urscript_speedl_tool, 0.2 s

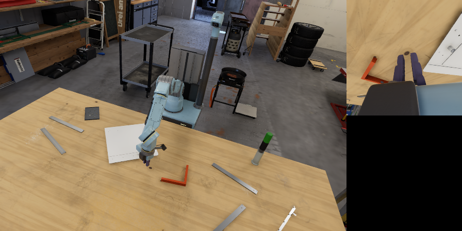R -33 872 750, 0 100 0, -67 0 74, 13. Base. Camera 1691, 7 58 81, 99 -12 0

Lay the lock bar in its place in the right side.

speedl(in_tool([0.000, 0.000, 0.000, 0.00, 0.00, 0.00]), a=5)
rq_move(209)
set_base([0.000, 0.127, 0.00])
